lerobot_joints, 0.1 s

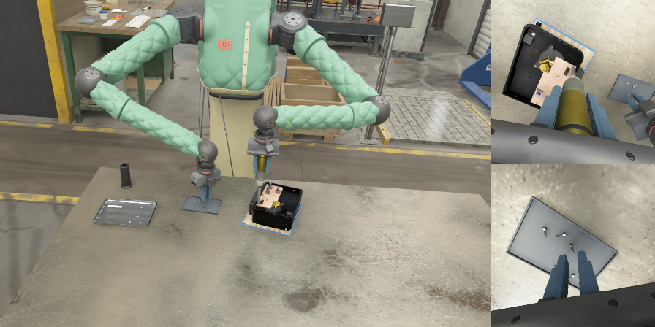R joints 75 34 -110 108 -113 68 -139, 636 -66 38, 0 0 -100, -65 76 0, 14. L joints 61 42 -71 112 69 -97 65, 700 144 224, 0 0 -100, -1 -100 0, 34. Torso joints 797. Base. Camera 2036 102 1041, -86 -1 -51, -4 100 5
{"right_j1.pos": 75.2, "right_j2.pos": 33.6, "right_j3.pos": -110.3, "right_j4.pos": 108.0, "right_j5.pos": -112.7, "right_j6.pos": 67.7, "right_j7.pos": -139.5, "right_grip.pos": 13, "left_j1.pos": 60.9, "left_j2.pos": 42.1, "left_j3.pos": -70.5, "left_j4.pos": 112.0, "left_j5.pos": 69.3, "left_j6.pos": -96.8, "left_j7.pos": 64.7, "left_grip.pos": 31, "t1.pos": 797.5, "forward.pos": 0.0, "left.pos": 0.0, "turn_left.pos": 0.0}

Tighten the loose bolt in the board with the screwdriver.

{"right_j1.pos": 75.2, "right_j2.pos": 33.6, "right_j3.pos": -110.3, "right_j4.pos": 108.0, "right_j5.pos": -112.7, "right_j6.pos": 67.7, "right_j7.pos": -139.5, "right_grip.pos": 13, "left_j1.pos": 60.8, "left_j2.pos": 42.1, "left_j3.pos": -70.6, "left_j4.pos": 111.9, "left_j5.pos": 69.1, "left_j6.pos": -96.6, "left_j7.pos": 64.6, "left_grip.pos": 1, "t1.pos": 797.3, "forward.pos": 0.0, "left.pos": 0.0, "turn_left.pos": 0.0}
